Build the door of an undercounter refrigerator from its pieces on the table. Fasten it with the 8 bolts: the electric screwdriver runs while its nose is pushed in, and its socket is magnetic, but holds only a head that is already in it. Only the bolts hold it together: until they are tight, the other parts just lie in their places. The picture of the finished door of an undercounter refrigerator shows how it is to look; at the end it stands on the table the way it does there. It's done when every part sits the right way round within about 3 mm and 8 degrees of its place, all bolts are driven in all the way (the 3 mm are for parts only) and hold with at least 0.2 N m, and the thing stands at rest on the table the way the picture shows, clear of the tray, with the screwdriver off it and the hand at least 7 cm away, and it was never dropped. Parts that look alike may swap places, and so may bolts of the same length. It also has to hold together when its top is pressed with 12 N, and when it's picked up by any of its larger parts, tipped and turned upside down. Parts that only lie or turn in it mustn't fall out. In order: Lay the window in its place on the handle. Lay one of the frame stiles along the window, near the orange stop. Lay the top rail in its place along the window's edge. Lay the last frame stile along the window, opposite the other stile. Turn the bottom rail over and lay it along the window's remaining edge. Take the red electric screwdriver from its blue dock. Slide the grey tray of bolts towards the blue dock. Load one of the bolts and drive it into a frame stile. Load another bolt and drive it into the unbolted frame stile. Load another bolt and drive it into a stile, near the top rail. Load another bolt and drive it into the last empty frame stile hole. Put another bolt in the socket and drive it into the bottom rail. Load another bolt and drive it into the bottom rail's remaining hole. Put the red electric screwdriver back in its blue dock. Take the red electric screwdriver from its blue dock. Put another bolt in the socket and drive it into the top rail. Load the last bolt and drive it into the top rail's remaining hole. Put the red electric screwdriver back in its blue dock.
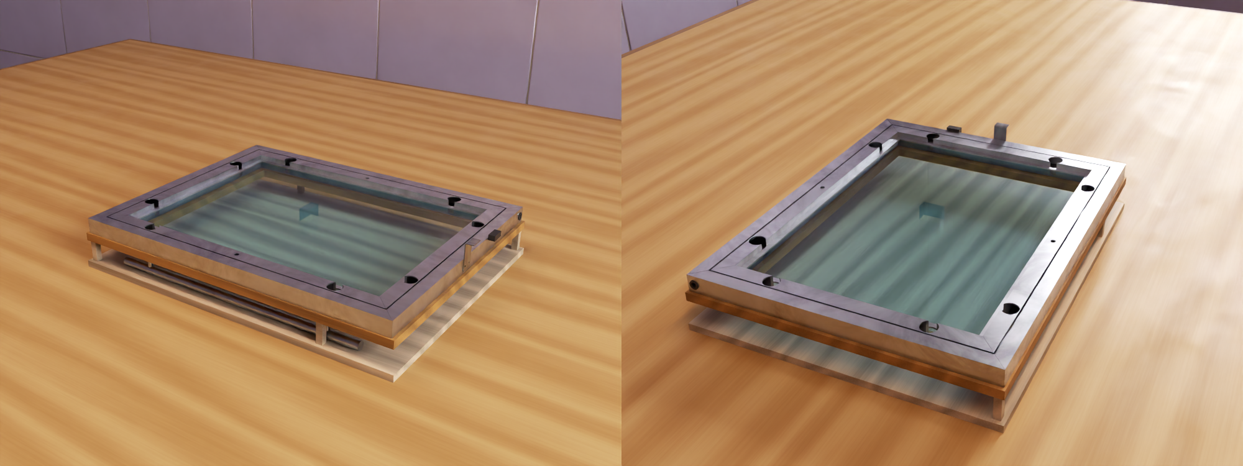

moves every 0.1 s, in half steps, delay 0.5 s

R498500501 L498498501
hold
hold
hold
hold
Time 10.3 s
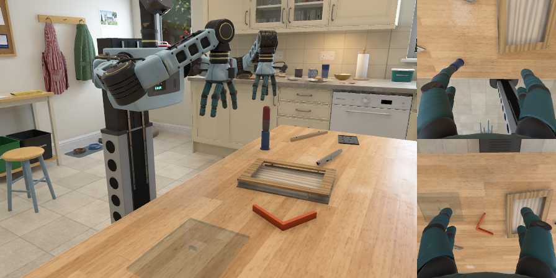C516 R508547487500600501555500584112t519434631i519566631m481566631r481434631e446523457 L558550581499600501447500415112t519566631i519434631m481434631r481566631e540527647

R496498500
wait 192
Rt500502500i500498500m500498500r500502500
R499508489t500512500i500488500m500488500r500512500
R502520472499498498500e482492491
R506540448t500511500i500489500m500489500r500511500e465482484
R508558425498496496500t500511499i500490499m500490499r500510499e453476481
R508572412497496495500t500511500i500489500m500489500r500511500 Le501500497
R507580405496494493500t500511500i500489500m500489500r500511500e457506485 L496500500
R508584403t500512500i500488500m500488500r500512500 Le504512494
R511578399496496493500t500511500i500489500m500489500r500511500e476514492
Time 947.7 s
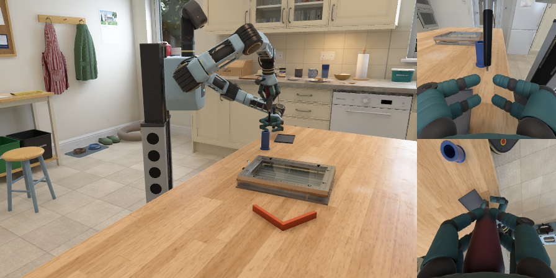C516 R576566650510598520437491577007t519488629i519512629m481511629r481489629e537495572 L579607657462526411408500539016t519516609i519484609m481484609r481516609e529566719

Ri503481490m503483492r503520489
Ri503481490m503483492r503520489
Ri503481490m503483492r503520489
Ri503481490m503483492r503520489
Ri503481490m503483491r503520489
Ri503481490m503483491r503520489
Ri503481490m503483492r503520489
Ri503481490m503483492r503520489
Ri503481490m503483492r503520489
Ri503481490m503483492r503520489
Ri503481490m503483492r503520489
Ri503481490m503483492r503520489
Ri503481490m503483491r503520489
Ri503481490m503483491r503520489
Ri503481490m503483492r503520489
Ri503481490m503483492r503520489
Ri503481490m503483492r503520489
Rt498510495i503481490m503483492r503520489
Ri503481490m503483492r503520489
Ri503481490m503483492r503520489
Ri503481490m503483491r503520489
Ri503481491m503483492r503520489
Ri503481491m503483492r503520489
Ri503481491m503483492r503520489
Ri503481490m503483492r503520489
Ri503481490m503483492r503520489
R498492496i503481490m503483492r503520489
R497488495i503481490m503483492r503520489
R500486487500498500500i503481490m503483492r503520489 L503492510503500501500
R504488471497494499500i503481490m503483492r503520489 L510482529504498505500t500498500i500502500m500502500r500498500
R511494446497488499500i503481490m503483492r503520489 L516464546522488518500t500499500i500502499m500502499r500498499
R519500420496484500500i503481490m503483491r503520489 L518448556545474538500t500496498i500507496m500507496r500493496
R522506400496480500500i503481490m503483491r503520489 L517436558568458558500t500493496i500511493m500511493r500489493
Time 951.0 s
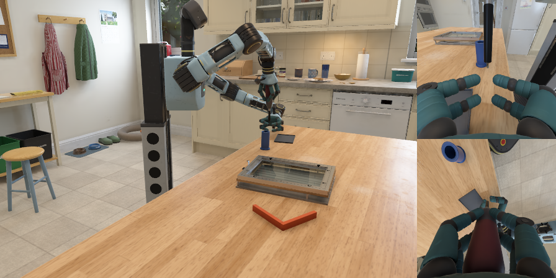C516 R576565650510598520437491577007t519488629i519512629m481511629r481489629e537494571 L580607657462526411408500539016t519516609i519484609m481484609r481516609e529566719

R523508388493476499500i503481490m503483492r503520489 L516426559581448570500t500492495i500512492m500512492r500488492
R523508384493474499500i503481490m503483492r503520489 L514424560588438575500t500493496m500509494r500491494e488412557
R525508383493474499500i503481490m503483492r503520489 L516422559588430575500t500503503i500494505m500495505r500505505
R528508379493474499500i503481490m503483492r503520489e490514429 L516422561585420570500
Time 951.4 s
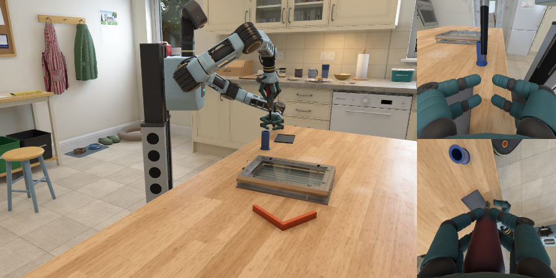C516 R577564646510598519435492575007t519488629i519512629m481511629r481489629e537494568 L581604661463528411407495537014t519515609i519485609m481485609r481515609e529564721

R530506379493474499500i503481490m503483492r503520489 L518420560583412564500t500504504i500493506r500506505
R527506378491474500500i503481490m503483492r503520489 L516420561578404555500
R525506379491474500500i503481490m503483492r503520489 L516422559575398548500
R525506379491474500500i503481490m503483492r503520489 L516424559572392538500
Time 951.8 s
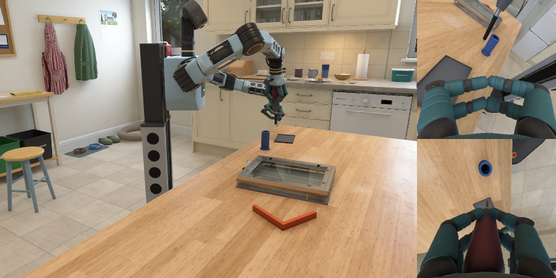C516 R581565628507598517425494566007t519488629i519512629m481511629r481489629e537495554 L585594672471553420412452499000t519508605i519495602m481494603r481506603e526551732

R526508380493474499500i503481490m503483492r503520489 L517424558569386533500
R528508379493474499500i503481490m503483492r503520489 L517426558565382524500
R528504379493474499500i503481490m503483492r503520489 L517430556561380515500
R530504379493474499500i503481490m503483492r503520489 L516438550555390509500e514454487
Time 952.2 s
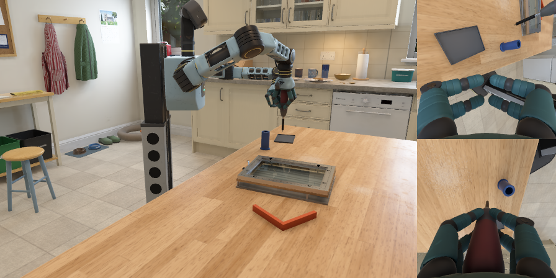C516 R586567608505599515416496554007t519488629i519512629m481511629r481489629e534498541 L587581684480579442453440436007t519512609i519488608m481489608r481511609e524538737

R529504381491474500500i503481490m503483492r503520489 L513446540548406503500
R528506379490476498500i503481490m503483492r503520489 L508470530535434503500
R525508379492476497500i503481490m503483492r503520489 L503500519522460500500
R525508379492474497500i503481490m503483491r503520489 L500514509512480501500
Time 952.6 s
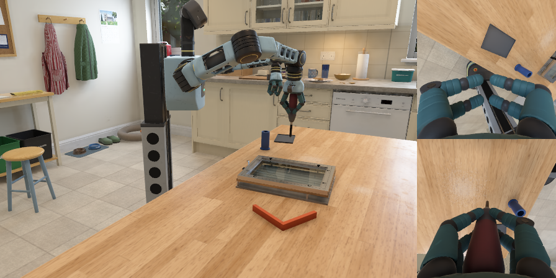C516 R591569588503599511409498540007t519488629i519512629m481511629r481489629e531502531 L590568695492595469518470406008t519512609i519488609m481488609r481512609e524529738

R529508381493474499500i503481490m503483491r503520489
R529508381493474499500i503481490m503483492r503520489
R529506381493474499500i503481490m503483492r503520489
R527504382490474498500i503481490m503483492r503520489
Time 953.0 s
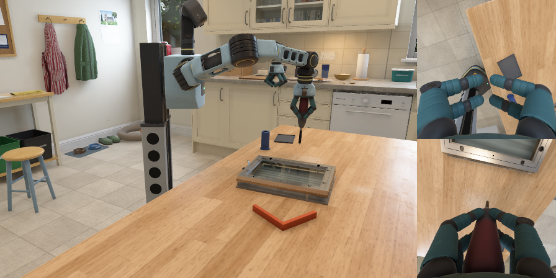C516 R596570567502600508403500526007t519488629i519512629m481511629r481489629e528505525 L593559703499600495569497428008t519512609i519488609m481488609r481512609e526522737

R525504388490476498500i503481490m503483492r503520489
R522504400492478497500i503481490m503483492r503520489
R518502418495482498500i503481490m503483492r503520489
R512500443495488498500i503481490m503483492r503520489
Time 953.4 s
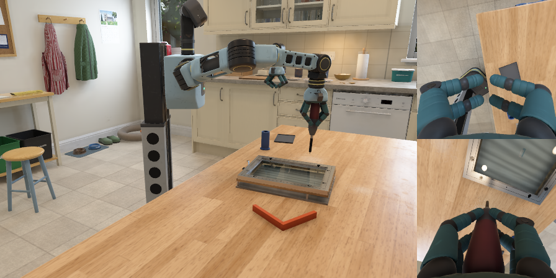C516 R601572547501600505401501511007t519488629i519512629m481511629r481489629e527509521 L593561704499600500575500434008t519512609i519488609m481488609r481512609e526522736

R506498466496492497500i503481490m503483492r503520489
Ri503481490m503483492r503520489
R499494494i503481490m503483492r503520489
Ri503481490m503483492r503520489
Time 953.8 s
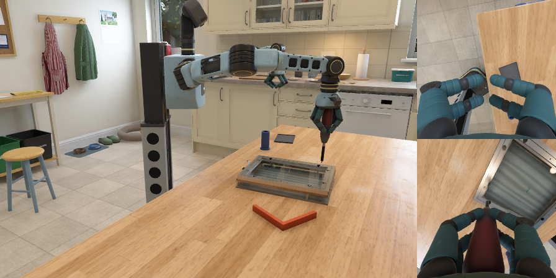C516 R606574527501600501400501496007t519488629i519512629m481511629r481489629e528513521 L593561704499600500575501434008t519512609i519488609m481488609r481512609e526522736

Ri503481490m503483492r503520489
Ri503481490m503483492r503520489
Ri503481490m503483492r503520489
Ri503481490m503483492r503520489
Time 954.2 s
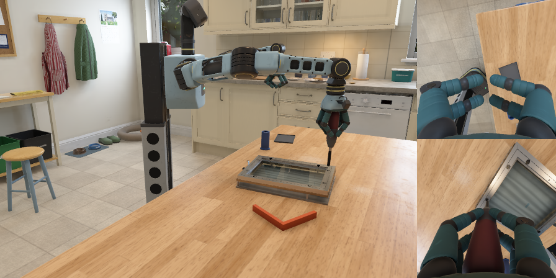C516 R608575519502600499401502490007t519488629i519512629m481511629r481489629e529515522 L593561704499600500575501434008t519512609i519488609m481488609r481512609e526522736

Ri503481490m503483492r503520489
Ri503481490m503483492r503520489
Ri503481490m503483492r503520489
Ri503481490m503483492r503520489
Ri503481490m503483492r503520489
Ri503481490m503483492r503520489
Ri503481490m503483492r503520489
Ri503481490m503483492r503520489
Ri503481490m503483492r503520489
Ri503481490m503483492r503520489
Ri503481490m503483492r503520489
Ri503481490m503483492r503520489
Ri503481490m503483492r503520489
Ri503481490m503483492r503520489
Ri503481490m503483492r503520489
Ri503481490m503483492r503520489
Ri503481490m503483492r503520489
Ri503481490m503483492r503520489
Ri503481490m503483492r503520489
Ri503481490m503483492r503520489
Ri503481490m503483492r503520489
Ri503481490m503483492r503520489
Ri503481490m503483492r503520489
R496498502i503481490m503483492r503520489
R496504502i503481490m503483492r503520489
R496512502i503481490m503483492r503520489
R495516503i503481490m503483492r503520489
R495516503i503481490m503483492r503520489
R494512501i503481490m503483492r503520489
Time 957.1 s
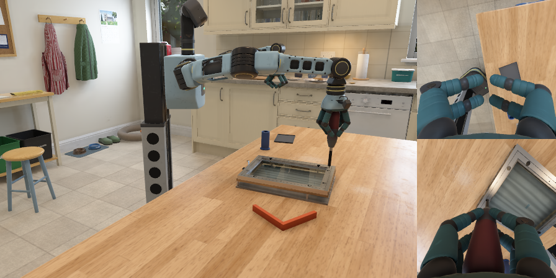C516 R608575519502600499401502490007t519488629i519512629m481511629r481489629e529515522 L593561704499600500575501434008t519512609i519488609m481488609r481512609e526522736

R496508500i503481490m503483492r503520489
R496506500i503481490m503483492r503520489
R496504502i503481490m503483492r503520489
R496504502i503481490m503483492r503520489
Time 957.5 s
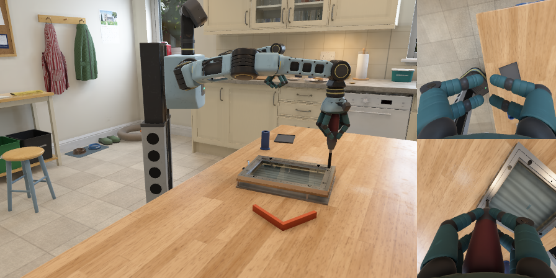C516 R608577519502600499401502490007t519488629i519512629m481511629r481489629e529515521 L593561704499600500575501434008t519512609i519488609m481488609r481512609e526522736

R498504501i503481490m503483492r503520489
Ri503481490m503483492r503520489
Ri503481490m503483492r503520489
Ri503481490m503483492r503520489
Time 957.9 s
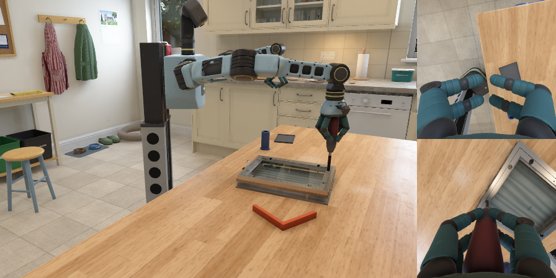C516 R608579519502600499401502490007t519488629i519512629m481511629r481489629e529516521 L593561704499600500575501434008t519512609i519488609m481488609r481512609e526522736

Ri503481490m503483492r503520489
Ri503481490m503483492r503520489
Ri503481490m503483492r503520489
Ri503481490m503483492r503520489
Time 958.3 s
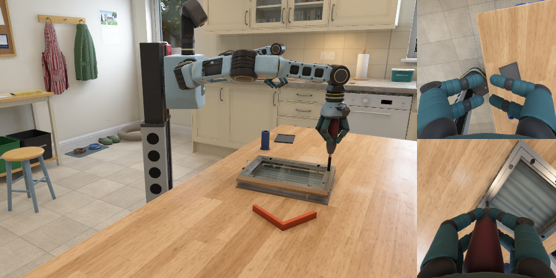C516 R608581519502600499401502490007t519488629i519512629m481511629r481489629e529517521 L593561704499600500575501434008t519512609i519488609m481488609r481512609e526522736

Ri503481490m503483492r503520489
Ri503481490m503483492r503520489
R496500502i503481490m503483492r503520489
R496506502i503481490m503483492r503520489
R494510501i503481490m503483492r503520489
R494510501i503481490m503483492r503520489
R496510500t499510496i503481490m503483492r503520489
R497514499i503481490m503483492r503520489
Ri503481491m503483492r503520490
R498512501i503481491m503483492r503520490
Ri503481490m503483492r503520489
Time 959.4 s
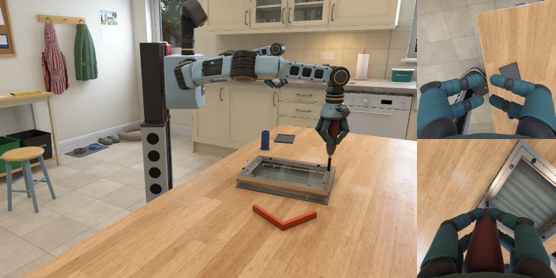C516 R608582519502600499401502490007t519488629i519512629m481511629r481489629e529517521 L593561704499600500575501434008t519512609i519488609m481488609r481512609e526522736

Ri503481490m503483492r503520489
Ri503481490m503484492r503519489
Ri503481491m503484492r503519490
R497510499i503481491m503483492r503519490
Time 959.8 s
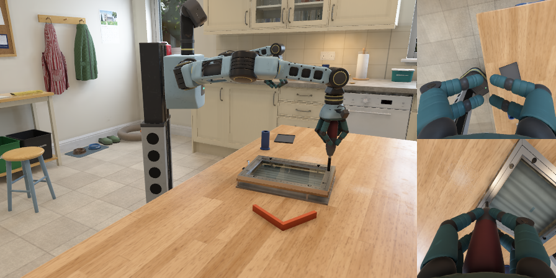C516 R608582519503600499401503490007t519488629i519511629m481511629r481489629e529518521 L593561704499600499575500434008t519512609i519488609m481488609r481512609e526522736

Ri503481490m503484492r503519489
R497510499i503481490m503484492r503519489
Ri503481490m503484492r503519489
R497510499i503482491m503484493r503519490
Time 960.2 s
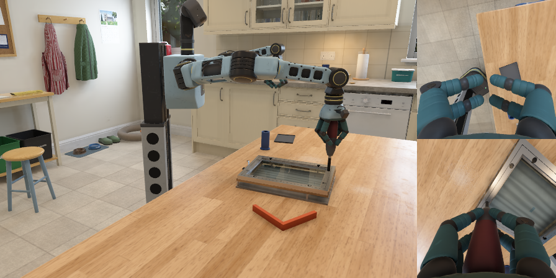C516 R608583519503600499401503490007t519488629i519511629m481511629r481489629e529518521 L593561704499600499575500434008t519512609i519488609m481488609r481512609e526522736

Ri503482491m503484493r503519490
R497510499i503482491m503484492r503519490
Ri503482491m503484492r503519490
Ri503481491m503484492r503519490
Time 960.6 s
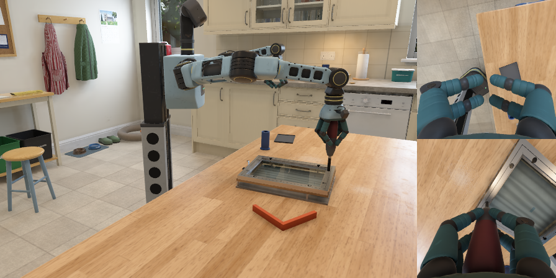C516 R608583519503600499401503490007t519488629i519511629m481511629r481489629e529518521 L593561704499600499575500434008t519512609i519488609m481488609r481512609e526522736

R496510500i503481491m503484492r503519490
Ri503482491m503484492r503519490
Ri503482490m503484492r503519490
Ri503482490m503484492r503519490
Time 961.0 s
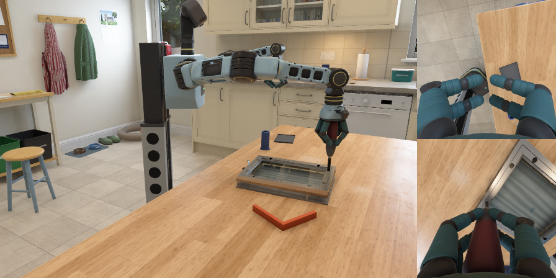C516 R608583519503600499401502490007t519488629i519511629m481511629r481489629e529518521 L593561704499600499575500434008t519512609i519488609m481488609r481512609e526522736

R497510499i503482490m503484492r503519490
Ri503482491m503484492r503519490
Ri503482491m503484492r503519490
R497510499i503482491m503484492r503519490
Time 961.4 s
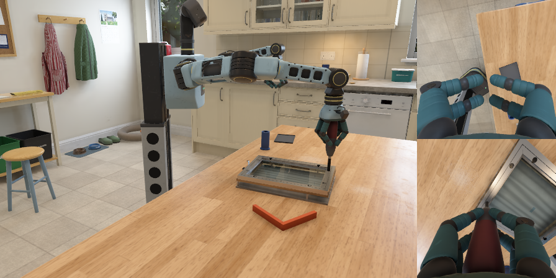C516 R607583519503600498401503490007t519488629i519511629m481511629r481489629e529518521 L593561704499600499575500434008t519512609i519488609m481488609r481512609e526522736

Ri503482491m503484492r503519490
Ri503482491m503484492r503519490
Ri503482491m503484492r503519490
R497510499i503482491m503484492r503519490
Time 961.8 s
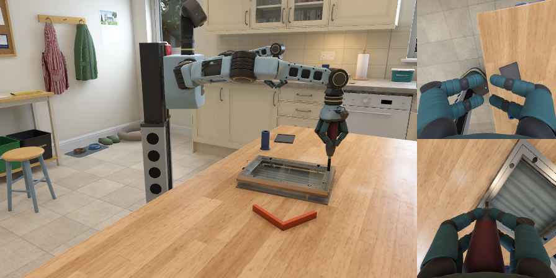C516 R607583519503600499401503490007t519488629i519511629m481511629r481489629e529518521 L593561704499600499575500434008t519512609i519488609m481488609r481512609e526522736

Ri503482491m503484492r503519490
Ri503482491m503484492r503519490
Ri503482491m503484492r503519490
Ri503482491m503484492r503519490
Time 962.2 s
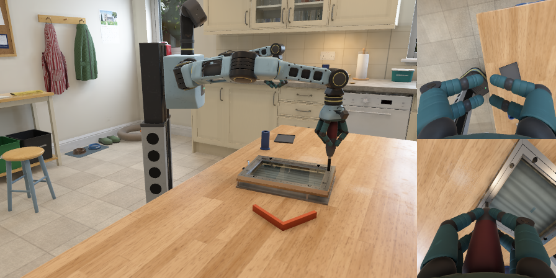C516 R608583519503600499401503490007t519488629i519511629m481511629r481489629e529518521 L593561704499600499575500434008t519512609i519488609m481488609r481512609e526522736

Ri503482491m503483492r503519490
Rt498511495i503483491m503483492r503518491
Ri503482491m503483492r503519490
Ri503482491m503483492r503519490
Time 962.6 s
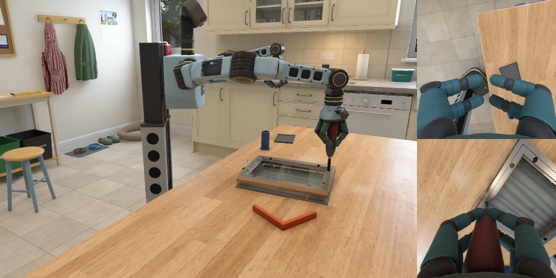C516 R608583519503600499401503490007t519488629i519511629m481511629r481489629e529518521 L593561704499600499575500434008t519512609i519488609m481488609r481512609e526522736

Ri503482491m503483492r503519490
Ri503482491m503483492r503519490
Ri503482491m503483492r503519490
Ri503482491m503483492r503519490
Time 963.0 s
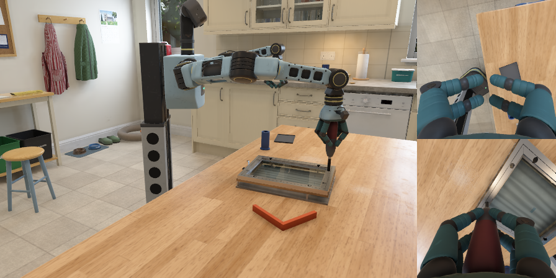C516 R608583519503600499401503490007t519488629i519511629m481511629r481489629e529518521 L593561704499600499575500434008t519512609i519488609m481488609r481512609e526522736

Ri503482491m503483492r503519490
Ri503482491m503483492r503519490
Ri503482491m503483492r503519490
Ri503482491m503483492r503519490
Ri503482491m503483492r503519490
Ri503482491m503483492r503519490
Ri503482491m503483492r503519490
Ri503482491m503483492r503519490
Ri503482491m503483492r503519490
Ri503482491m503483492r503519490
Ri503482491m503483492r503519490
Ri503482491m503483492r503519490
Ri503482491m503483492r503519490
Ri503482491m503483492r503519490
Ri503482491m503483492r503519490
Ri503482491m503483492r503519490
Ri503482491m503483492r503519490
Ri503482491m503483492r503519490
Ri503482491m503483492r503519490
Ri503482491m503483492r503519490
R497506499i503482491m503483492r503519490
R497502499i503482491m503483492r503519490
R497496499i503482491m503483492r503519490
R496488500i503482491m503483492r503519490
R496476502i503482491m503483492r503519490
R496464502i503482491m503483492r503519490
R494448510i503481491m503483492r503519490
R486442520498498501500i503481491m503483492r503519491
R478450546500496500500i503481491m503483492r503519491
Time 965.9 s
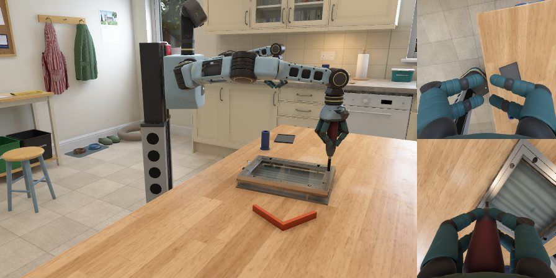C516 R608583519503600499401502490007t519488629i519512629m481511629r481489629e529518521 L593561704499600500575500434008t519512609i519488609m481488609r481512609e526522736

R468464571500492500500i503481491m503483492r503519491
R460476595500490500500i503481491m503483492r503519490
R453480612500488500500i503481491m503483492r503519490e484474494
R450480620501486502500i503481491m503483492r503519490
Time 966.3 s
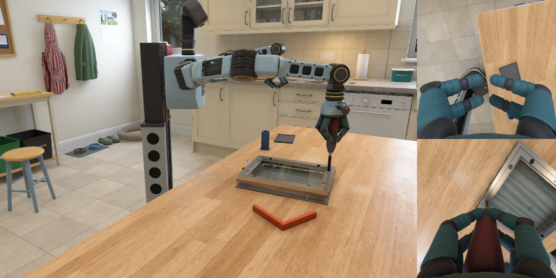C516 R608578519502600499401502490007t519488629i519512629m481511629r481489629e529516521 L593561704499600500575501434008t519512609i519488609m481488609r481512609e526522736

R447482624501486502500i503481491m503483492r503519490
R447482624501486502500i503481491m503483492r503519490
R446482622503486501500i503481491m503483492r503519490
R445482620503486501500i503481490m503483492r503519490
